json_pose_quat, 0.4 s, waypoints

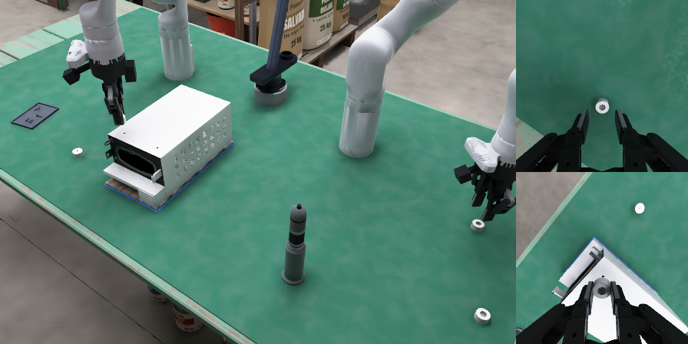R 507 -67 194, 0 0 -100, -70 -71 0, 24. L 165 687 74, 0 -2 -100, -70 -71 1, 38. Camera 1077 749 826, -61 -45 -65, -60 80 1
{"right": {"position": [0.507, -0.067, 0.194], "rotation": [0.001, 0.925, -0.381, 0.000], "gripper": 0.024}, "left": {"position": [0.165, 0.687, 0.074], "rotation": [0.010, 0.925, -0.379, 0.006], "gripper": 0.038}}

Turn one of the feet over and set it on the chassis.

{"right": {"gripper": 0.000}, "left": {"position": [0.165, 0.689, 0.070], "rotation": [0.002, 0.925, -0.379, 0.001]}}
